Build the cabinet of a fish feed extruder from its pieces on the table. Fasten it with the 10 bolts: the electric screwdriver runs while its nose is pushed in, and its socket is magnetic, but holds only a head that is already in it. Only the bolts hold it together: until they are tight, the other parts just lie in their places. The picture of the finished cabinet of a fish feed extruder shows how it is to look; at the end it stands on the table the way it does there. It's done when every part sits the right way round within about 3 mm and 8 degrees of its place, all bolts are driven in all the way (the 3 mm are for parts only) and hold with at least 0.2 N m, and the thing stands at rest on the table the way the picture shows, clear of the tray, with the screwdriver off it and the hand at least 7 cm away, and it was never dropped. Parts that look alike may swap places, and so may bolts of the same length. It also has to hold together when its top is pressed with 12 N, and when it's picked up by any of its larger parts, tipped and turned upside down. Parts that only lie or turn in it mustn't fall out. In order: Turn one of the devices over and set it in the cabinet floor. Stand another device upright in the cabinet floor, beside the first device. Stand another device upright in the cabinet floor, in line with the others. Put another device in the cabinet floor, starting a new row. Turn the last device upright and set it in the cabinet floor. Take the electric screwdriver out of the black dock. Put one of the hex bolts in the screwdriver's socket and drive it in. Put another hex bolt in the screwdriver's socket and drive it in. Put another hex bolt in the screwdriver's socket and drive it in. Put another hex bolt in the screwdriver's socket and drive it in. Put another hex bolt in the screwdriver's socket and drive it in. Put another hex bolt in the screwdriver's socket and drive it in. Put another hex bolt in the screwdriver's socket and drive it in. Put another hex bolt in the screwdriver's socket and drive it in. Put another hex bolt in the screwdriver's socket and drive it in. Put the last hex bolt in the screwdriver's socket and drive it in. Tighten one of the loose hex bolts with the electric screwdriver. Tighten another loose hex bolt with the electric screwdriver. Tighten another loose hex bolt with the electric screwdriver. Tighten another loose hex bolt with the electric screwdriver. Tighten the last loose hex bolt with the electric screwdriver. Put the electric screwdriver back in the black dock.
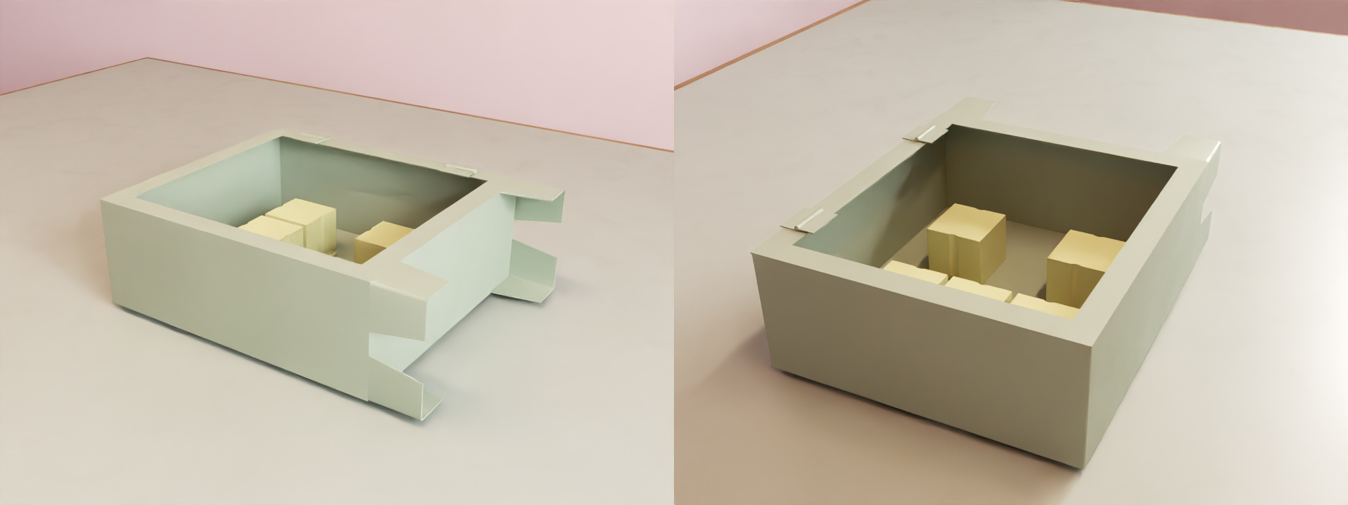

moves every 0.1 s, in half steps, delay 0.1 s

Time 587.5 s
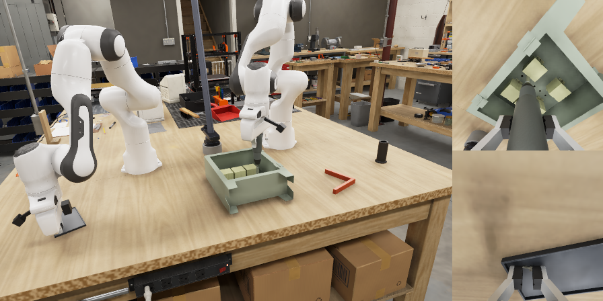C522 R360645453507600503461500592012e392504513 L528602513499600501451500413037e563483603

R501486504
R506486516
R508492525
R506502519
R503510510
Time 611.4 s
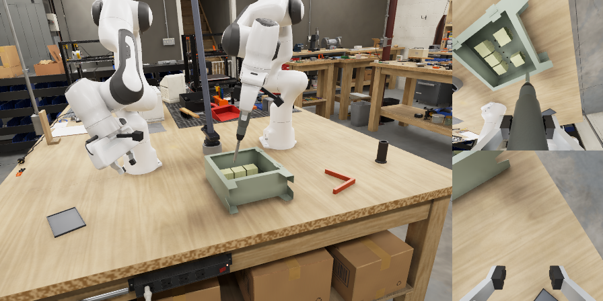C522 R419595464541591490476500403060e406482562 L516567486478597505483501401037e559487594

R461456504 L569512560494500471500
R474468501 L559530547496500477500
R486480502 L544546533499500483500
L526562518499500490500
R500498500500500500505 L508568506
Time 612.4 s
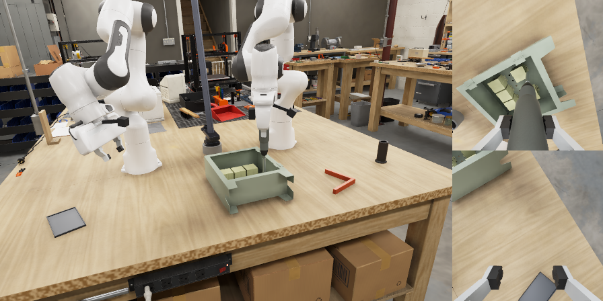C522 R412586465541590490476500403062e409482572 L532588499499600500483500401037e564484601

hold
hold
hold
hold
hold
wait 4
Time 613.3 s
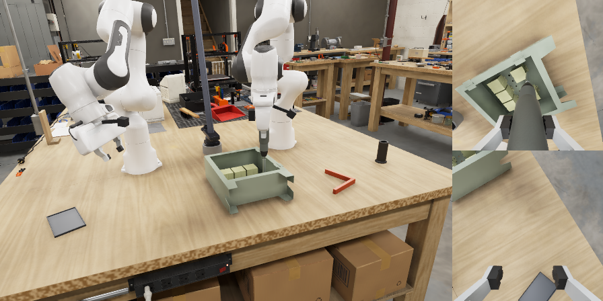C522 R412586465541590490476500403062e409482571 L532588499499600500483500401037e563484601

hold
hold
hold
hold
hold
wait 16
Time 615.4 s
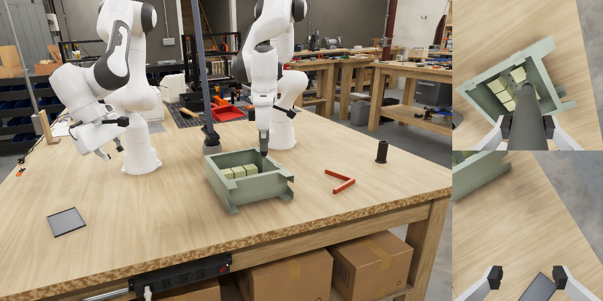C522 R412586465541590490476500403062e409482571 L532588499499600500483500401037e563484601

hold
L499504498
L499512498
L500524500
L501530502
L501534502
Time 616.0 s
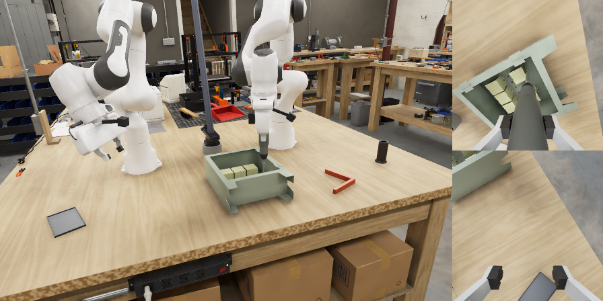C522 R412586465541590490476500403062e409482571 L532592499499600500483500401037e563484599

L500532503
L500530506
L498524504
L501516502
L501510502
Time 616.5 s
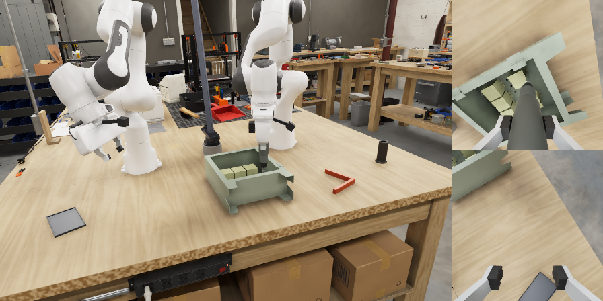C522 R412586465541590490476500403062e409482572 L532600500499600500483500401037e560486596

L500504500
L496502501
hold
L497498497
L502498496
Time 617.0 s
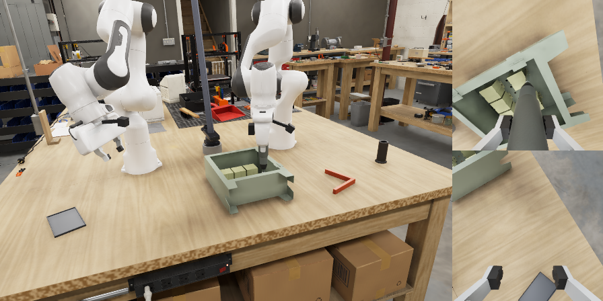C522 R412586465541590490476500403062e409482571 L532602500499600500483500401037e560486595

L504500499
L503500503
L500500506
L497502505
L498502501
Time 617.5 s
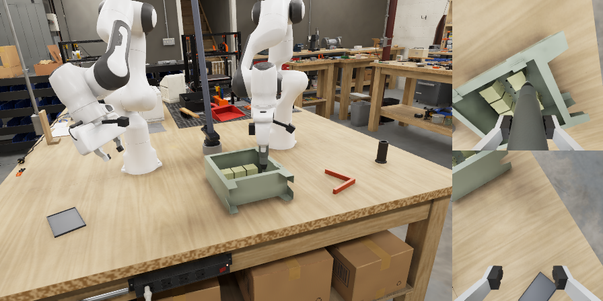C522 R412586465541590490476500403062e409482571 L532602500499600500483500401037e560486595

L500500497
L500500497
L500502497
hold
hold
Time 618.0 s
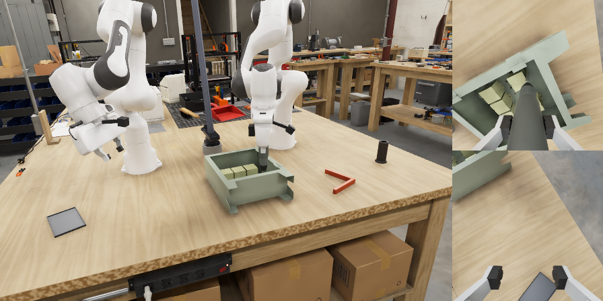C522 R412586465541590490476500403062e409482571 L532603500499600500483500401037e559486594

hold
hold
hold
hold
L500500500
L500504500
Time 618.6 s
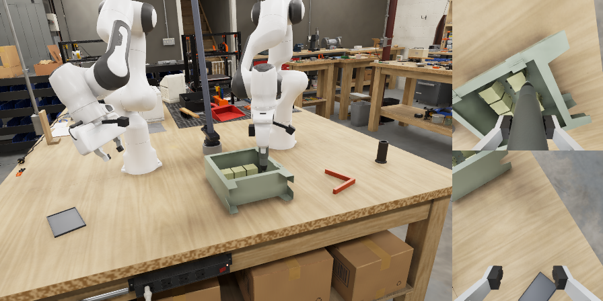C522 R412586465541590490476500403062e409482572 L532603500499600501483500401037e559486594

L500506500
L500508500
L501510502
hold
hold
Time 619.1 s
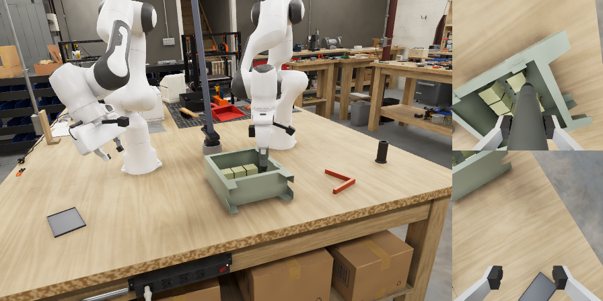C522 R412586465541590490476500403062e409482571 L532603500499600501483501401037e559487594

hold
L500508500
hold
L500508500
L500508500
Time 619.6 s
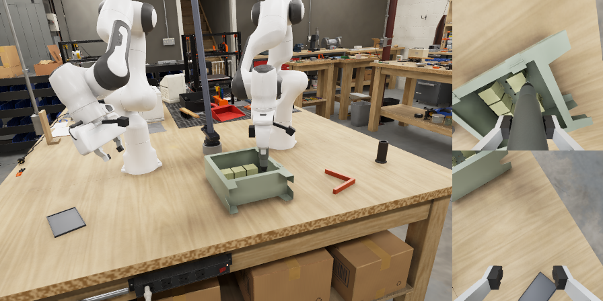C522 R412586465541590490476500403062e409482571 L532604500499600501483501401037e559487593

Le490502498
hold
hold
hold
L501506502
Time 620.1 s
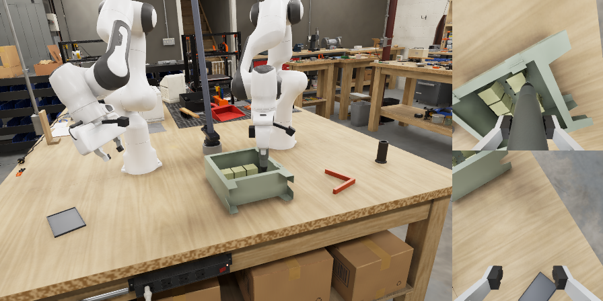C522 R412586465541590490476500403062e409482571 L532604500499600501483501401037e558487593

hold
hold
hold
hold
hold
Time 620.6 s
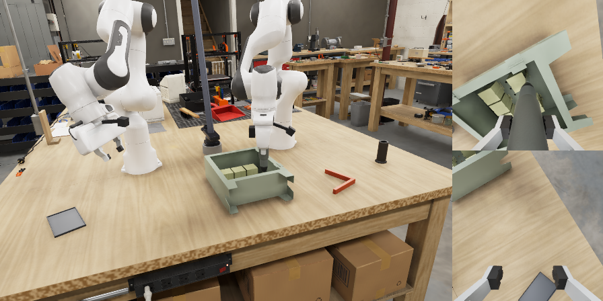C522 R412586465542590490476500403062e409482571 L532604500499600501483501401037e558487594

hold
L501502502
L501498502
L500498500
hold
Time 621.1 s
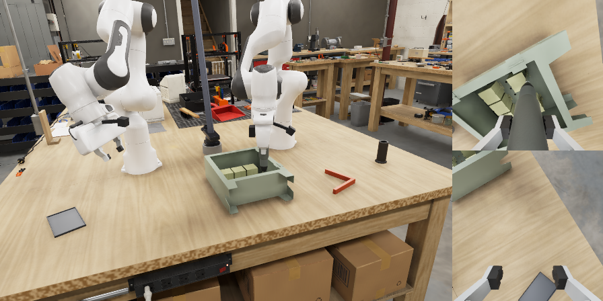C522 R412586465541590490476500403062e409482571 L532604500499600500483500401037e558487594

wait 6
L500502500
L499506498
L499508498
hold
L500506500
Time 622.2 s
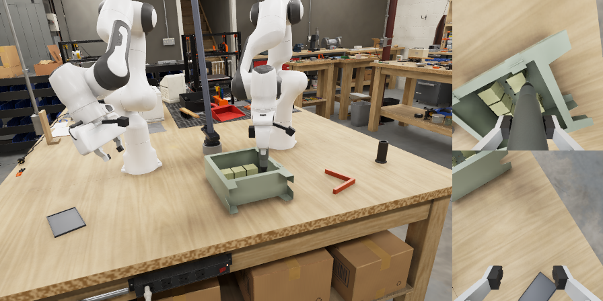C522 R412586465541590490476500403062e409482571 L532604500499600501483501401037e558487593

L500508500
hold
L500508500
hold
hold
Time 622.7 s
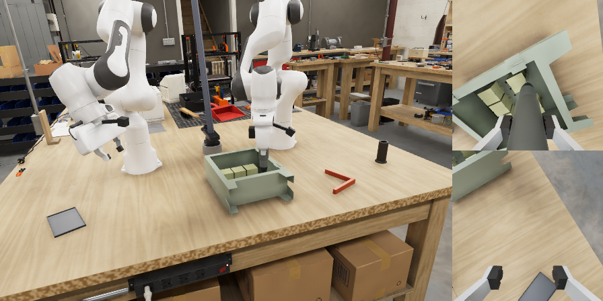C522 R412586465541590490476500403062e409482572 L532604500499600501483501401037e558487593

hold
hold
hold
hold
hold
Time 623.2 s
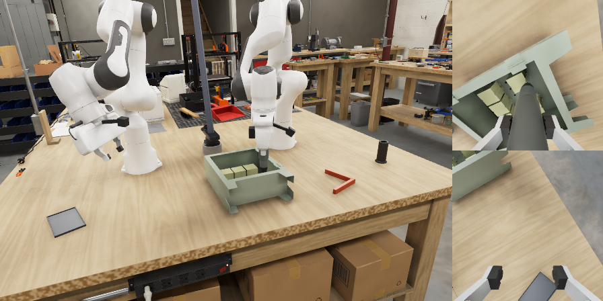C522 R412586465542590490476500403062e409482571 L532605500499600501483501401037e558487593

hold
hold
hold
hold
hold
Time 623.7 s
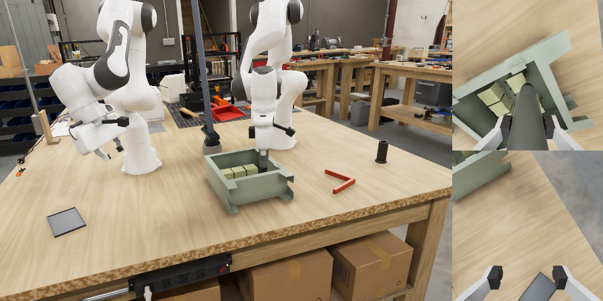C522 R412586465541590490476500403062e409482572 L532605500499600501483501401037e558487593

hold
hold
hold
hold
hold
